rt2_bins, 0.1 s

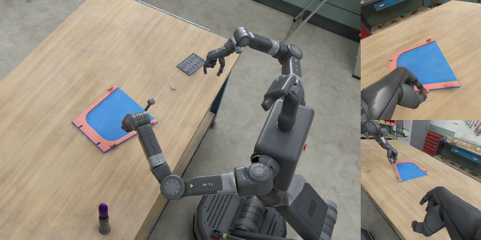R 450 -277 194, -12 33 -93, 94 35 0, 29, tips 15 16 124, 15 78 126, 6 43 74, -10 41 66, -21 39 59. L 632 120 89, -25 -32 -92, -97 15 21, 0, tips 15 -37 124, 16 -54 126, 6 -45 63, -10 -43 56, -22 -42 51. Base. Camera 157 1080 1631, 17 -57 -80, -89 -43 12

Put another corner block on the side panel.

0 127 128 128 128 130 128 178 128 128 128 128 128 128 128 128 128 128 128 128 128 128 128 133 131 123 139 117 115 255 128 128 128 128 128 128 128 128 128 128 128 128 128 128 128 128 128 128
